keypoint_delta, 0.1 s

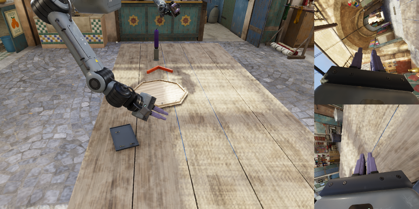R 28 482 674, 77 58 24, -39 74 -55, 10. L 118 184 1422, 4 -21 -98, 60 79 -14, 27. Base. Camera 595, 0 54 84, 100 -1 0

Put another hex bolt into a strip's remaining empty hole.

R476503492497501502506492501 L500500500
